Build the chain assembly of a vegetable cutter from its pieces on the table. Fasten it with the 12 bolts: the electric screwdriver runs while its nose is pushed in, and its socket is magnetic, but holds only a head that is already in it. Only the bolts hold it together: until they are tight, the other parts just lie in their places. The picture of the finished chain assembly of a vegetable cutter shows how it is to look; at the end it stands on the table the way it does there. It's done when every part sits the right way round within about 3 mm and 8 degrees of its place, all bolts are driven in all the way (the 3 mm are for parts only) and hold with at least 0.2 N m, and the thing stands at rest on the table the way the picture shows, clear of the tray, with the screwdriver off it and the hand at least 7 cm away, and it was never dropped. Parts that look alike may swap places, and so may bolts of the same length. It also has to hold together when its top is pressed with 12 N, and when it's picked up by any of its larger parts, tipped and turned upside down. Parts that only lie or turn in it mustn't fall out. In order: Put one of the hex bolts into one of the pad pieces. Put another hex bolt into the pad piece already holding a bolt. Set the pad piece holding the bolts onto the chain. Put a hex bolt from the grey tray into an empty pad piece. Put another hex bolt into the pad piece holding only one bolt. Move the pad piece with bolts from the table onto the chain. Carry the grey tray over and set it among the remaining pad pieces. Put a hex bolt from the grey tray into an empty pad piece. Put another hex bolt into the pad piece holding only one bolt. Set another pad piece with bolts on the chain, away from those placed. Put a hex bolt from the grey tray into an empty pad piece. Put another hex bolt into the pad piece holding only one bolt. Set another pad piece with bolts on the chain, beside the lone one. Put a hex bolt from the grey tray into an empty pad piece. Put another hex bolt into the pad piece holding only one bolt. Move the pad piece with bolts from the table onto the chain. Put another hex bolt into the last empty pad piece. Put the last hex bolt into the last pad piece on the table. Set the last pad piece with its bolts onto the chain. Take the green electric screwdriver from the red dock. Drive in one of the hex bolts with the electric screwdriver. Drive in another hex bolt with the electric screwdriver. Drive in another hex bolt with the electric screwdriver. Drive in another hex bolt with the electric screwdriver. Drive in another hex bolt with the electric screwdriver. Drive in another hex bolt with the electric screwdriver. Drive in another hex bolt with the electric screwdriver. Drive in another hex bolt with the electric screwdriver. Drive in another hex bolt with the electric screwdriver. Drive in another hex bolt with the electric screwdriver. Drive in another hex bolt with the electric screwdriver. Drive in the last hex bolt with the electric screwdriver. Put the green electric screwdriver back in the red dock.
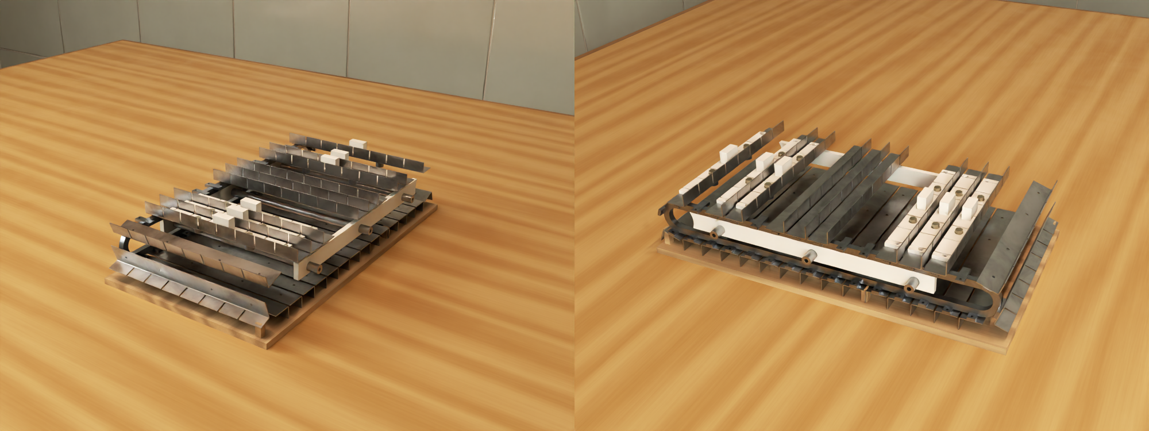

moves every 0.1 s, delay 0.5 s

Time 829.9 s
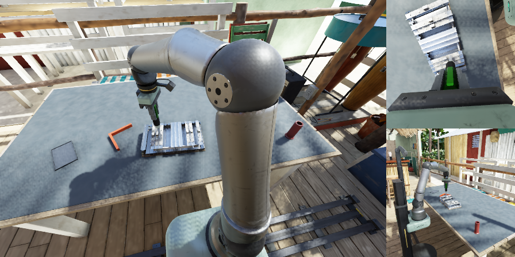C547 R458602363499600500488500401027e514523296

hold
hold
hold
hold
hold
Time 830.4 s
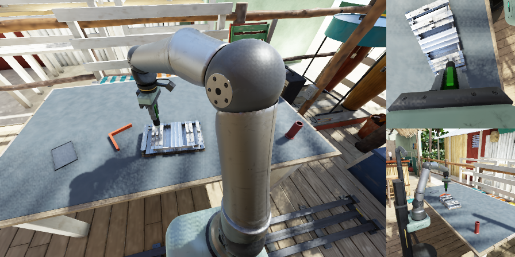C547 R458602363499600500488500401027e514523296

hold
hold
hold
hold
hold
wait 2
